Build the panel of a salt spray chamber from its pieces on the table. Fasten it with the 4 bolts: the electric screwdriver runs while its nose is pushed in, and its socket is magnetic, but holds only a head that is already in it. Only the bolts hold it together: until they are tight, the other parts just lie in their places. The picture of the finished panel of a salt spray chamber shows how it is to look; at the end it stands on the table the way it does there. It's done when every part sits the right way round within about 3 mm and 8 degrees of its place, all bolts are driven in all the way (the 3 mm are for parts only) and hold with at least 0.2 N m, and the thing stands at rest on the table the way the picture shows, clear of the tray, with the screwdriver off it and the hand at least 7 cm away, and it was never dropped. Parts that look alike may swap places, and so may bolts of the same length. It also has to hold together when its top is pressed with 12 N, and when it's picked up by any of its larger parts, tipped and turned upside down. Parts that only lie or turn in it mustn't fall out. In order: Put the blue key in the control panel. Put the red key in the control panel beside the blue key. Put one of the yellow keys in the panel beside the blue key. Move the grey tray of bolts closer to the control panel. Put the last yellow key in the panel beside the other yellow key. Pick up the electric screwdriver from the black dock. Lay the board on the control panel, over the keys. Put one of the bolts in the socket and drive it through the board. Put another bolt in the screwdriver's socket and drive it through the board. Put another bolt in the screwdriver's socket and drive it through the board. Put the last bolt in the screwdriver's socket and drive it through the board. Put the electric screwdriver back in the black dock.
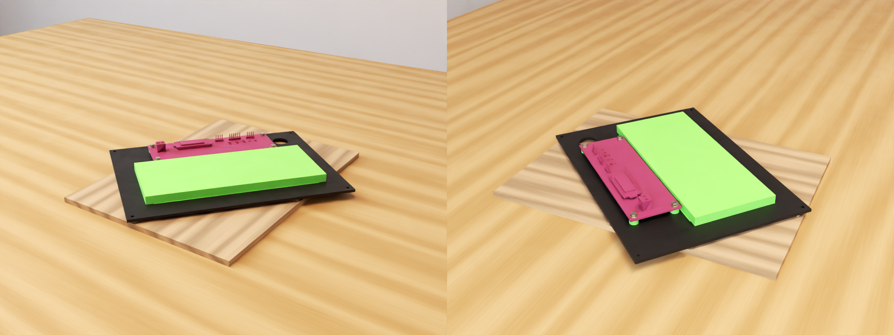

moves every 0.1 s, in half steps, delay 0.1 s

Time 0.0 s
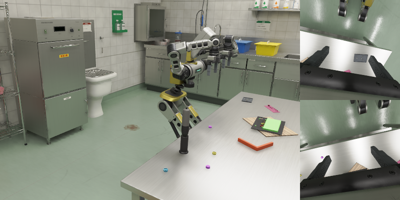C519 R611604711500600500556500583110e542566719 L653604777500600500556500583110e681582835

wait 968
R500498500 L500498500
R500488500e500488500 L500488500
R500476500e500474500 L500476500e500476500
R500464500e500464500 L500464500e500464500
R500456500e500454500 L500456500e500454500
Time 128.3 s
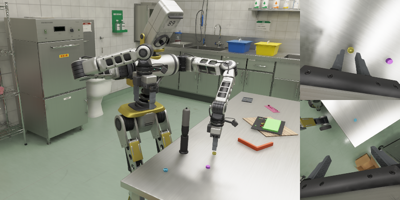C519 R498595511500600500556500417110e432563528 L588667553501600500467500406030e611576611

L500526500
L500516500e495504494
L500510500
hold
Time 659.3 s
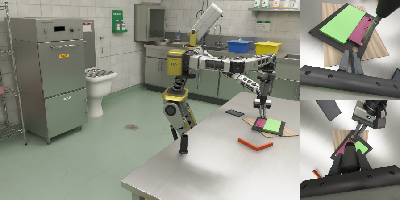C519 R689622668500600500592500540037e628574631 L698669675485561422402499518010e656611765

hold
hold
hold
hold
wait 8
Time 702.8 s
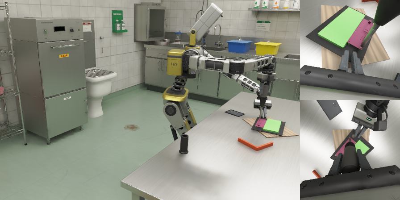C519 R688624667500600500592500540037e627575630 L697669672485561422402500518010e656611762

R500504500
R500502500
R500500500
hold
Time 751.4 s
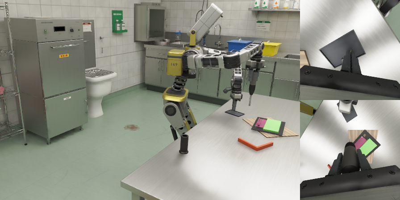C519 R668605667500600500592500540037e617565618 L656668706496600496500504600002e666587775

R519520550 L521492469463458533500
R514510533 L523492467462458535500
R508502517 L525490466464458536500
L527488468465458537500
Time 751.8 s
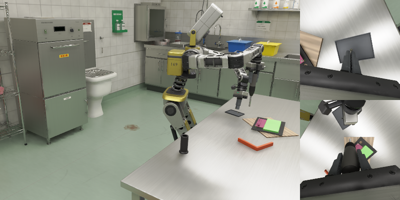C519 R672609678500600500592500540037e624566626 L661665700478592468469525592002e664594786

L526486469466462542500
L523486470468466546500
L525486471471470550500
L525484471471472553500
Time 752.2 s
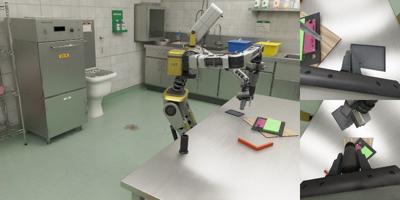C519 R673610679500600500592500540037e624566627 L666662693466571439436530570002e660604792

L525482471473474554500
L524484468473476554500
L520486467475478548500
L514488469480482537500
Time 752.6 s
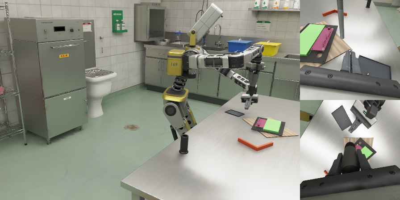C519 R673610679500600500592500540037e624566627 L673658686457536417413509549002e653618785

L505492475489488524500
L496496481
L496498488
hold
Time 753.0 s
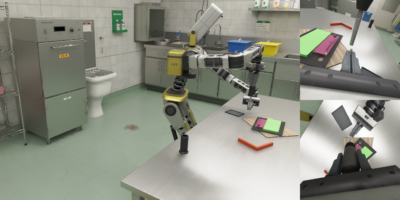C519 R673610679500600500592500540037e624566627 L674657681459523412409499542002e651621781

hold
hold
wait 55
L498498496
L498498492
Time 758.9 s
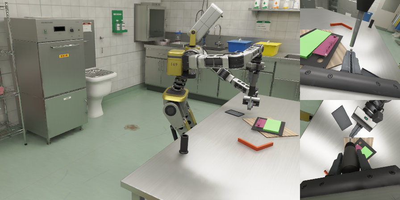C519 R673610679500600500592500540037e624566627 L674657680459524412409500542002e652620781

L498498489
L498498492
L499494497
L500492500
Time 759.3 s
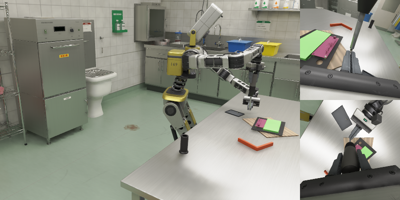C519 R673610679500600500592500540037e624566627 L673656678459524412409499542002e652620780

L500494500
R500498500500504500500 L500494500
R500498500500532500500
R500498500500564500500
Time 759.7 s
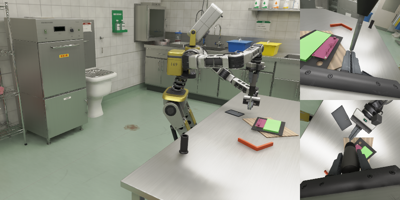C519 R673609679500600500592500539037e624566627 L673655678459524412409499542002e652620780

R500500500499580502500
R500500500500584500500
R500500500500584500500 L500496500
R500500500500582500500 L498496499497500501500
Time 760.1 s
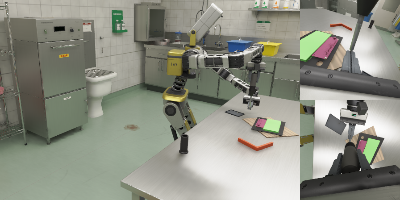C519 R673609679500600500599500486037e624565627 L673655678459524412409499542001e652620780

R502500501500582500500 L500496500
R502500501500582500500e498490499
R500500500500578500500
R500498500500566500500
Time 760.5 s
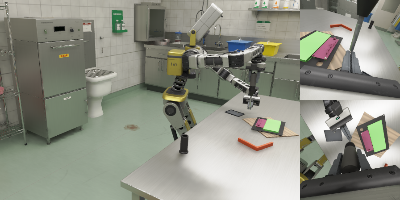C519 R673609679500600500572500431037e624564627 L673655678459523412409500542002e652620780

R500500500500530500500
R500498500502494501500
R499498502502486501500
hold
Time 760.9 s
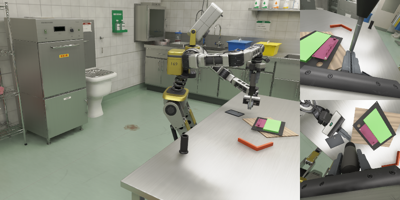C519 R673609679500600500553500415037e624564627 L673655678459523412409500542001e652619780

hold
hold
hold
hold
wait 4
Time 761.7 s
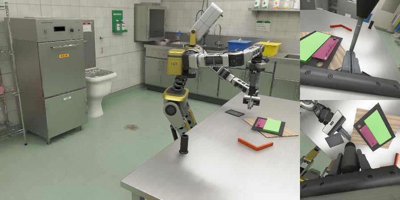C519 R673609679500600500555500417037e624564627 L673655678459523412409500542001e652619780

hold
hold
hold
hold
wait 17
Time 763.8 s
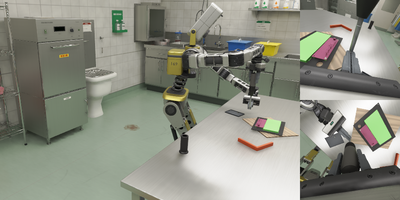C519 R673610679500600500555500417037e624564627 L673655678459523412409500542001e652619780

hold
hold
hold
hold
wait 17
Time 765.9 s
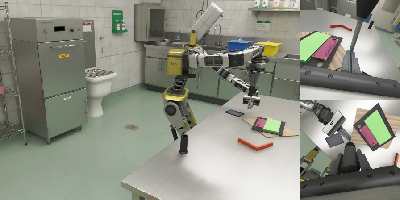C519 R673610679500600500555500417037e624564627 L673655678459523412409500542001e652619780

hold
hold
hold
hold
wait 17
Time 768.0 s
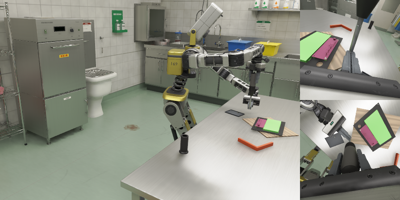C519 R673610679500600500555500417037e624564627 L673655678459523412409500542001e652619780

hold
hold
hold
hold
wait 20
